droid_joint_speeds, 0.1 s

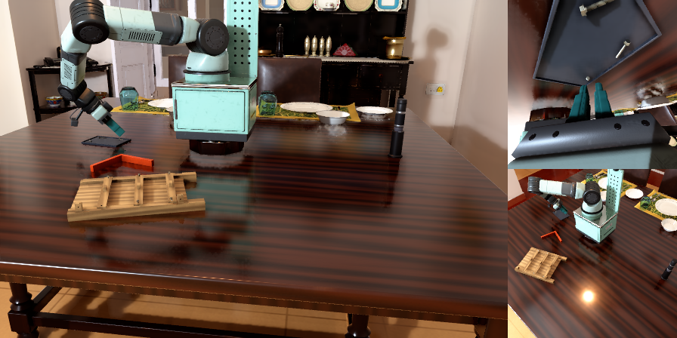R joints 48 79 -48 101 37 60 122, -28 -377 36, -38 52 -77, -81 -59 0, 14. Camera 1436 313 429, -94 -12 -33, -13 99 1

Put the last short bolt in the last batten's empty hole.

[0.00, 0.00, 0.00, 0.00, 0.00, 0.00, 0.00, 0.89]
